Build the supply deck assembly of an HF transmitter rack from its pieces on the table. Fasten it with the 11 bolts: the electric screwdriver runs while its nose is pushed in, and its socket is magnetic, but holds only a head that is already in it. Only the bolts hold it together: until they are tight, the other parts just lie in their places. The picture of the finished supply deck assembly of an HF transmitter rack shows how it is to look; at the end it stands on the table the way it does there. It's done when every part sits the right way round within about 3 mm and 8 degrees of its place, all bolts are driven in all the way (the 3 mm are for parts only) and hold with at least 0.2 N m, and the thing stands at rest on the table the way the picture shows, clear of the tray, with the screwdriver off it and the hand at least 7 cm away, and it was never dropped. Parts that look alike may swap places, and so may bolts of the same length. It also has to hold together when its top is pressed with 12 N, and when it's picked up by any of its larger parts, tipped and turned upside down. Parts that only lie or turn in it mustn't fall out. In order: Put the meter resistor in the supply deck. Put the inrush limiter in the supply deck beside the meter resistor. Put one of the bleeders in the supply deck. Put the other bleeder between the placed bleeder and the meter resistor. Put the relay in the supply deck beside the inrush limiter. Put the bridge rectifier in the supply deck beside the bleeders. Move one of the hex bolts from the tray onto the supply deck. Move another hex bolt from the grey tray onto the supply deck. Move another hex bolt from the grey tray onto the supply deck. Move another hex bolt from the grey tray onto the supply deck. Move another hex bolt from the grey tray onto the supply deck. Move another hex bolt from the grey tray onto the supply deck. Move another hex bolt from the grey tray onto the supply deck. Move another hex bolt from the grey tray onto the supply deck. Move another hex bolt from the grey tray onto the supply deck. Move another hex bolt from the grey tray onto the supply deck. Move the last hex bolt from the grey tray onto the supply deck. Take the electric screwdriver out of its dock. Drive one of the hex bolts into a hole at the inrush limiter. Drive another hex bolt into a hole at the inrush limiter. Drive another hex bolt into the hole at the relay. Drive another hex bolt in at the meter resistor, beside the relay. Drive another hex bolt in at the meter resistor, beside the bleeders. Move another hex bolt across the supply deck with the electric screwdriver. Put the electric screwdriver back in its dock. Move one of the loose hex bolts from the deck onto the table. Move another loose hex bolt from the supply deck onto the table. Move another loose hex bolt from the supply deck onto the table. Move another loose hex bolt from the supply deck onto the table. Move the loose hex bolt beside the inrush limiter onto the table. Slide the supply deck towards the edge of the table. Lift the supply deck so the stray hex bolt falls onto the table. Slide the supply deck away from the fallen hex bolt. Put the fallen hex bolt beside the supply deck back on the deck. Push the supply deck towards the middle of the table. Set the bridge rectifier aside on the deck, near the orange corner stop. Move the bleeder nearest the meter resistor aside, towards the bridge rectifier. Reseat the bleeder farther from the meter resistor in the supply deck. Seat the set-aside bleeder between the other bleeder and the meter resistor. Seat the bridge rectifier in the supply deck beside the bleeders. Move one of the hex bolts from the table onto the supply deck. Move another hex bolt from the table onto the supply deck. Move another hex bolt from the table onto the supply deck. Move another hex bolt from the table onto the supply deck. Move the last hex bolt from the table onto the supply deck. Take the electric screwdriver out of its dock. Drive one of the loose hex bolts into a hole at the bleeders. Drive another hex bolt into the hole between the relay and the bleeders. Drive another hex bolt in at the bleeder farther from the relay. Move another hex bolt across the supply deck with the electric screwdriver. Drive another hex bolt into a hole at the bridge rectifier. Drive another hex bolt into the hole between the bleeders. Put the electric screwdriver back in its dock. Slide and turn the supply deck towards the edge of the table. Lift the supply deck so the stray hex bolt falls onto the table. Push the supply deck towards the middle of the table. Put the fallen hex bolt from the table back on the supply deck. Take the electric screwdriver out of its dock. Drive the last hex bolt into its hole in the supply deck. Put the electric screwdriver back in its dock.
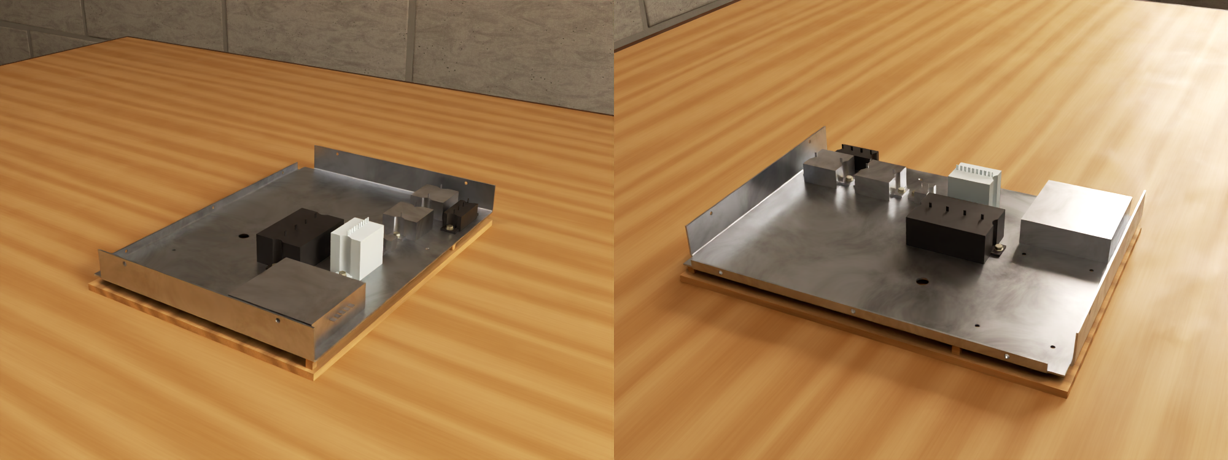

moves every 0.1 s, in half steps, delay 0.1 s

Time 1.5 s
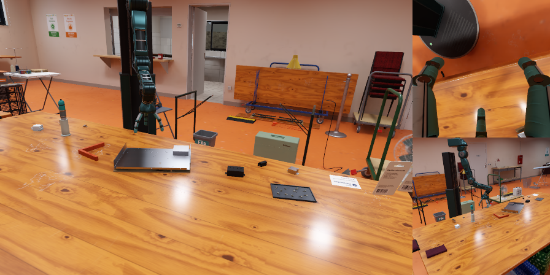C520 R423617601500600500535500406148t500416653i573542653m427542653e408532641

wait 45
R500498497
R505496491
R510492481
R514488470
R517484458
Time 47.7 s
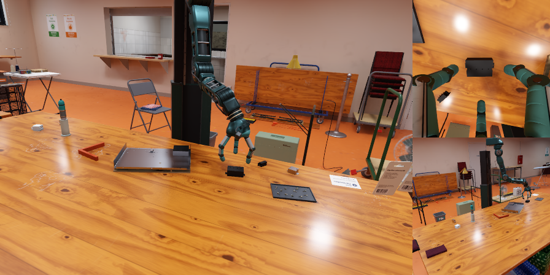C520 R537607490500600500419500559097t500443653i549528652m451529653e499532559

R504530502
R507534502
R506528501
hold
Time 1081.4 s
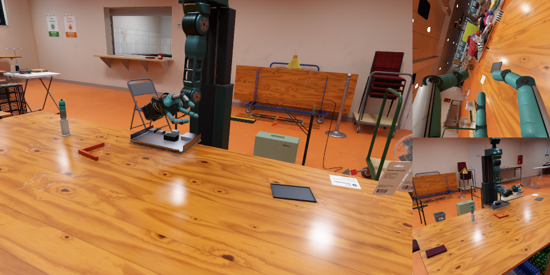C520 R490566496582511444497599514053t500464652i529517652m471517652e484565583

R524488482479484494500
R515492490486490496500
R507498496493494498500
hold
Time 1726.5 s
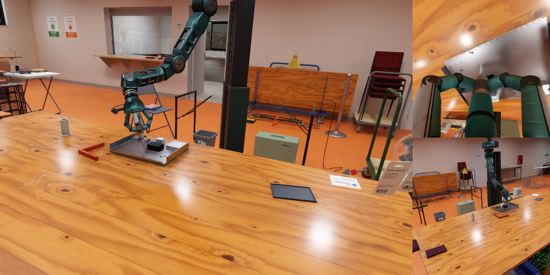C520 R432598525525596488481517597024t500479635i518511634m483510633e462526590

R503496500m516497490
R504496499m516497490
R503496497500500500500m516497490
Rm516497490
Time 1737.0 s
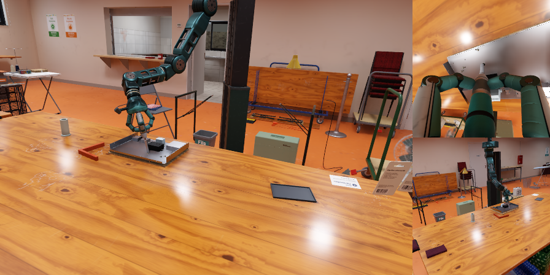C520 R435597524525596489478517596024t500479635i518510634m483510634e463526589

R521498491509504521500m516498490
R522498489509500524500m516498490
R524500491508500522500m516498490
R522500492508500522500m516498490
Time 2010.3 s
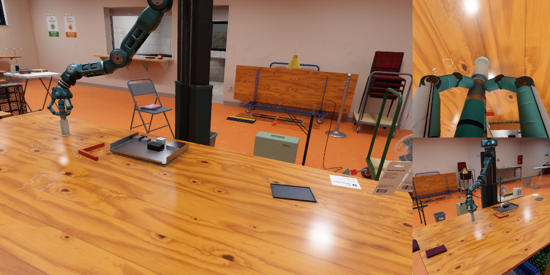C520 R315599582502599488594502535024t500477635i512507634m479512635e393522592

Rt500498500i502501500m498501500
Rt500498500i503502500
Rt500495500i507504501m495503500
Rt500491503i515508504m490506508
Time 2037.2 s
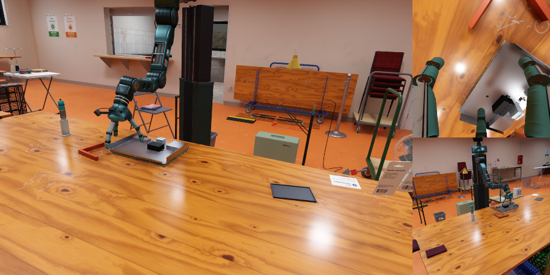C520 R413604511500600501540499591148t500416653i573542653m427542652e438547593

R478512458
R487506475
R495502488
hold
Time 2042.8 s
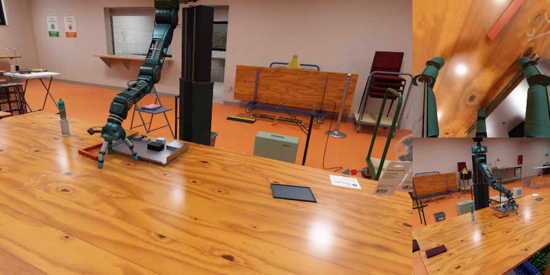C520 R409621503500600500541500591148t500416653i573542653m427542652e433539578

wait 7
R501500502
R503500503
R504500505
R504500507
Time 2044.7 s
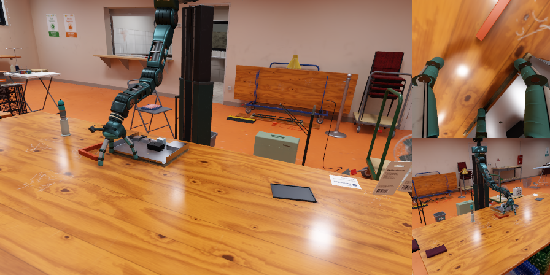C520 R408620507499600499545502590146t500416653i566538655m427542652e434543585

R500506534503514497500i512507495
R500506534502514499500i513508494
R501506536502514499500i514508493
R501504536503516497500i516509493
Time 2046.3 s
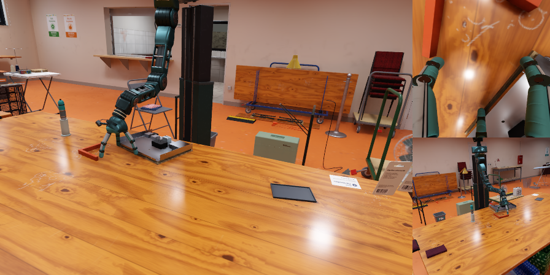C520 R405621525499600499566502575148t500416653i575543652m427542652e438551601

R507506533502514499500i509505495
R508506535503514497500
R507504533503516497500
R507504530502516499500
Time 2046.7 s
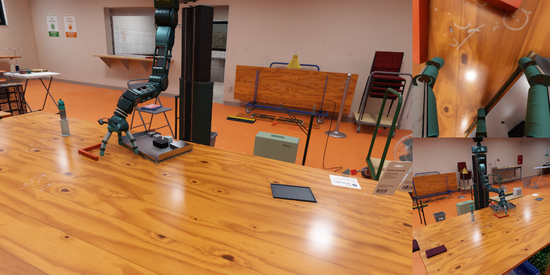C520 R405621529499600499570502571148t500416653i573542652m427542652e439552605

R507504530502516499500
R509504529502514499500
R508504525503512497500
R508504519503510497500
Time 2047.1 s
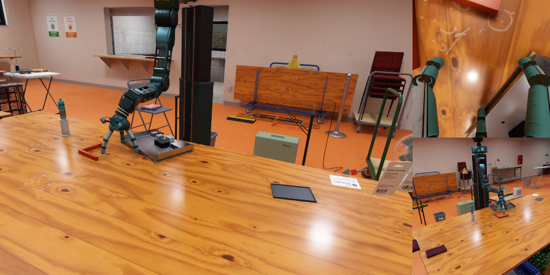C520 R405621533498600499575502566148t500416653i573542652m427542652e440553608

R507504515
Ri510506495
R506502511
R506502511502506499500
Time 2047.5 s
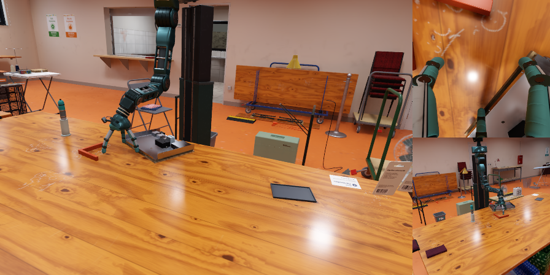C520 R406621535499600500576501565148t500416653i573542652m427542652e441553609

Ri509505496
hold
Ri507504496
Ri507504496
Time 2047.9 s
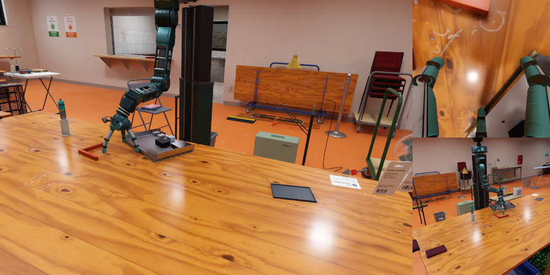C520 R406621535499600500577501564148t500416653i575543652m427542652e441554609

hold
Ri507504497
Ri506504497
hold
Ri505503497
hold
hold
hold
Ri505503497
hold
hold
Ri504503497
hold
hold
hold
hold
Ri504502498
hold
Ri504502499
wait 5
Ri503502499
hold
hold
hold
hold
Ri503501498
hold
hold
hold
hold
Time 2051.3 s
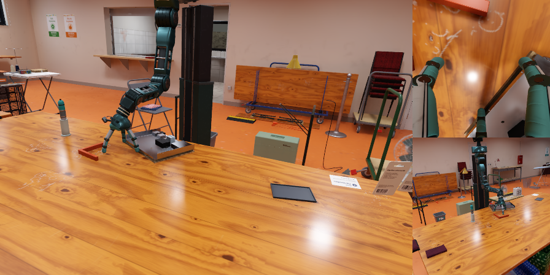C520 R406621536499600500577501564148t500416653i573542652m427542652e441554609

R505504506499506498500
R506504511499508498500
R507504515502510499500i502501499
R509506521502510499500
R513506528500512497500i505503498
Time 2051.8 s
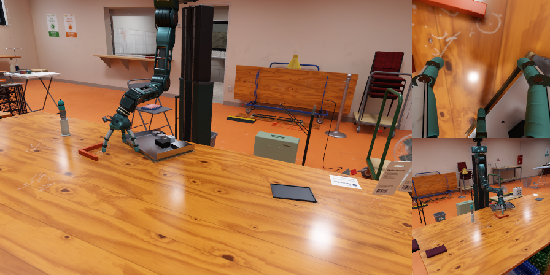C520 R405620536499600500578501563148t500416653i570541653m427542652e441554610

R514506533500516497500i507504497
R513502531502516499500i510506496
R513502531502516499500i511506495
R511502532502516499500i512507494
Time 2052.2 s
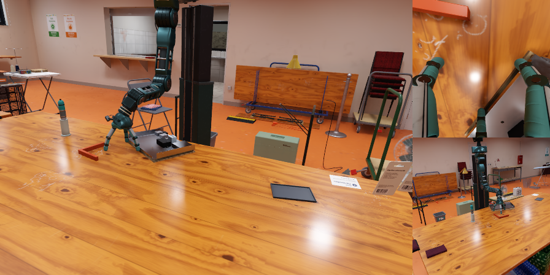C520 R406621541499600500582501558148t500416653i568539655m427542652e442554613

R513504534502516499500i512507494
R514504533502514499500i513508494
R516502531502514499500i514508494
R516502531502514499500i514508493
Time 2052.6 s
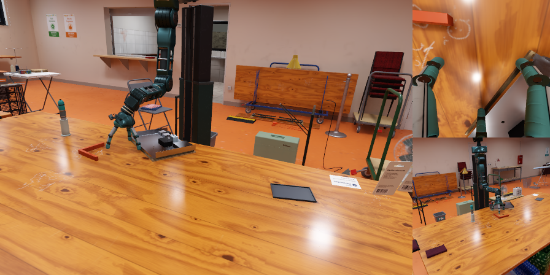C520 R408621546499600499586501552148t500416653i570540654m427542652e444555618

R514500530502514499500i513507493
R513500528502514499500
R512502527502516499500
R512504527503516497500
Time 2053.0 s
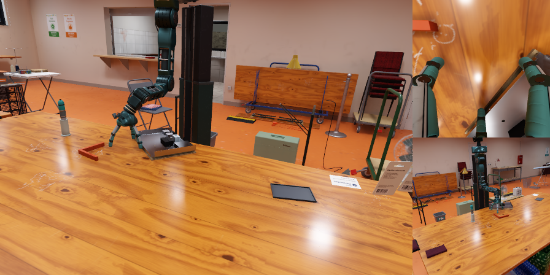C520 R409620551499600499589502546148t500416653i574542652m427542652e445556622

R515504527503516497500i510506495
R517504527502514499500
R519504529502514499500
R517504530502516499500i508505496
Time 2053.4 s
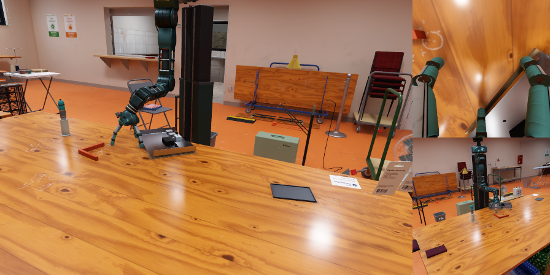C520 R411621555499600499592501540148t500416653i575543652m427542652e446556625

R519502529502516499500
R519502529502516499500
R520502527502516499500i508505496
R519502526502516499500
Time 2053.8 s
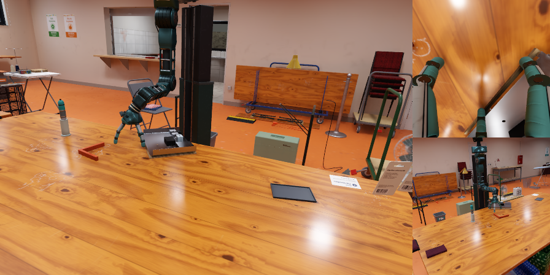C520 R413621560499600500594501533148t500416653i575543652m427542652e447556629

R519502526502516499500i507504496
R519502526500516497500
R519502523500516497500
R518502522502514499500
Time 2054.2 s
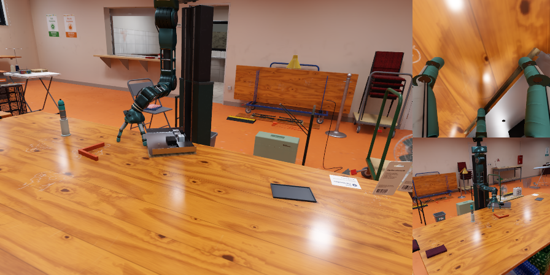C520 R415621564499600500596501527148t500416653i573542653m427542652e448556633

R516502516502512499500
R513502513
R510502509500510497500
hold
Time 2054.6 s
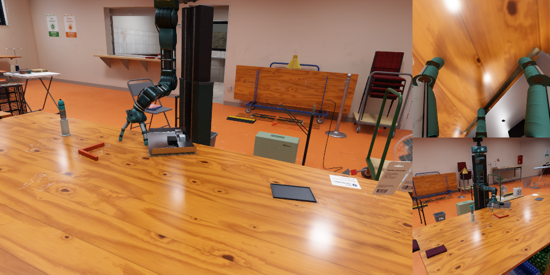C520 R416621567499600500597501523148t500416653i573542653m427542652e449555635

hold
hold
hold
hold
Ri507504496
hold
hold
Ri507504496
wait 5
Ri507504497
hold
hold
Ri506504497
hold
hold
hold
R507502502500504500500
Ri506503497
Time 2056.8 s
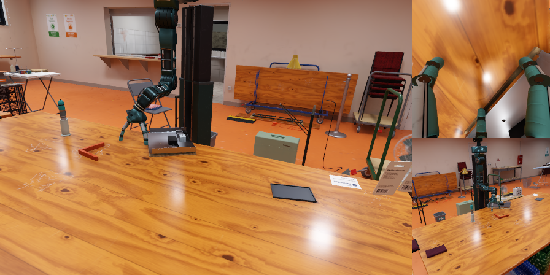C520 R417621567499600500598501522148t500416653i574542652m427542652e449555635

hold
R505502503
hold
hold
Ri505503498
hold
hold
hold
hold
Ri505503497
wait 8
R507502505502506499500
R509502508502508499500
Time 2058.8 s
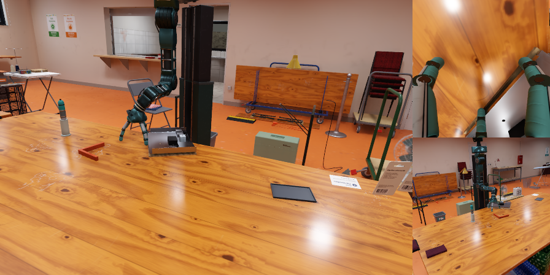C520 R417621567499600500598501522148t500416653i573542652m427542652e449555635

R512504511499510498500
R514504517499512498500
R517504520499512498500
R517502520500514500500i508505497
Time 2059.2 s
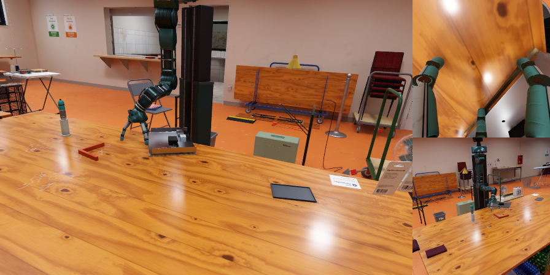C520 R417621569499600500598501518148t500416653i570541653m427542652e449555637

R518502522502514499500i509505496
R518502522502514499500i511506495
R518502522499514498500
R519500520499514498500i512507495
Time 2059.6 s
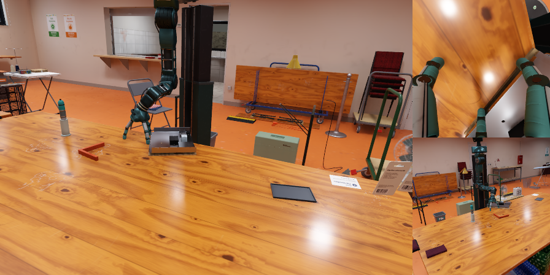C520 R420621573499600500599501513148t500416653i570540654m427542652e449555639

R521500519502514499500i512507494
R521500519502514499500i512507494
R518498516502514499500i510506494
R517498514502514499500
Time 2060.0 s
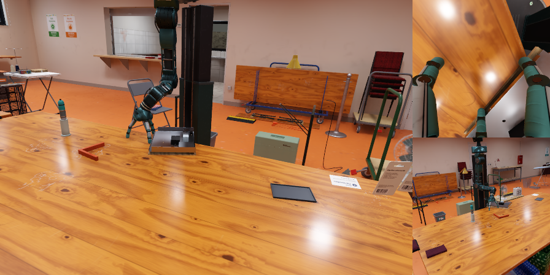C520 R423621577499600500600501506148t500416653i573542653m427542652e449554643

R517500514502514499500
R518500516500514497500
R520502515500514497500
R520502515502514499500
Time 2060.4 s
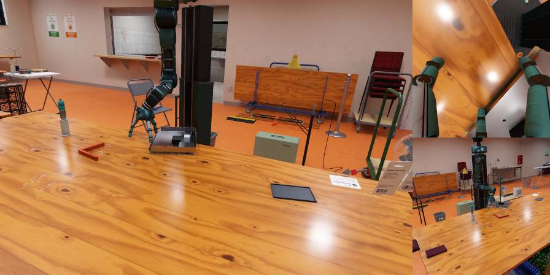C520 R425621580499600500600501499148t500416653i573542653m427542652e448554645

R520502515502514499500
R523502515500514497500
R523502515499514498500
R523502512500516500500
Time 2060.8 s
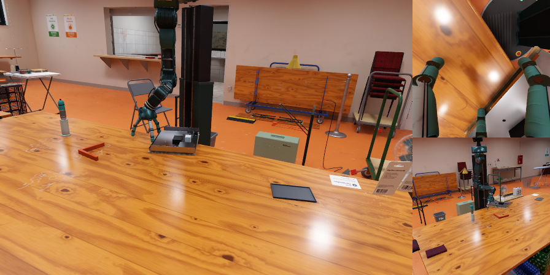C520 R427621583499600500600501494148t500416653i573542652m427542652e448554647

R522502511500516500500
R522504511500514497500
R522502511500514497500
R520500512499514498500
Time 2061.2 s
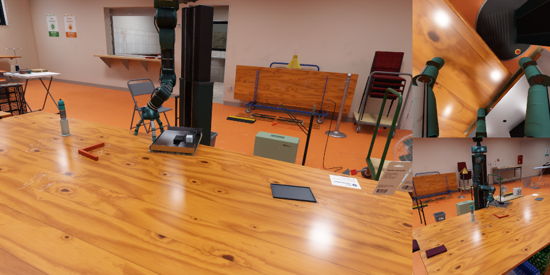C520 R430621585499600500599501488148t500416653i573542652m427542652e446553648

R520498512500514500500
R519498510502514499500i509505495
R516498507500512497500
R514498504500510497500
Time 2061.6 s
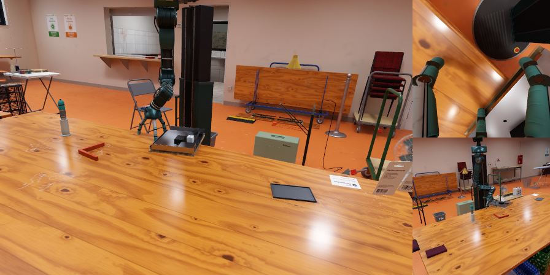C520 R433621588499600500598501481148t500416653i574543652m427542652e445553649

R511498501
R509498498502506499500i507504496
hold
Ri506503497
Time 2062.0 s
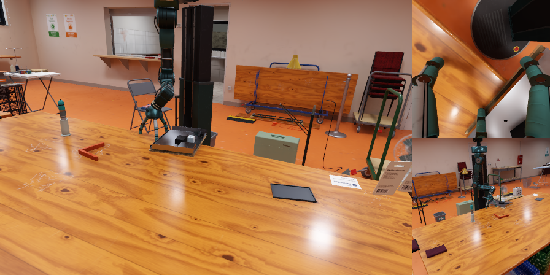C520 R434621589499600500598501478148t500416653i575543651m427542652e444553650

hold
hold
Ri505503498
R505498496
hold
Ri504503498
hold
Ri504502498
hold
hold
hold
Ri503502498
hold
hold
hold
hold
Ri503502499
hold
hold
hold
Ri502501499
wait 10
Ri502501498
hold
hold
hold
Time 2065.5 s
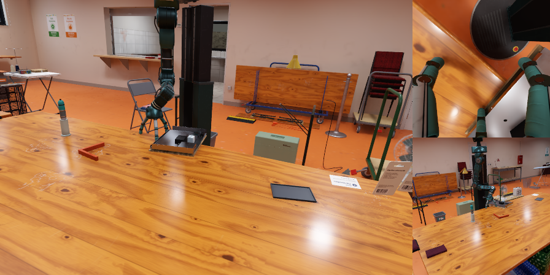C520 R435621589499600501598501478148t500416653i572542652m427542652e444553650

hold
R500498497i504502499
R497498497
R496498498
R493496498
R491490495
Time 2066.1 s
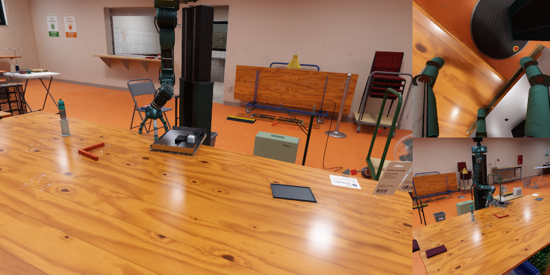C520 R434621589499600501597501477148t500416653i575543651m427542652e444553650

R490484491i499499501
R490476488i498499501
R492472484
R492472481i498499501
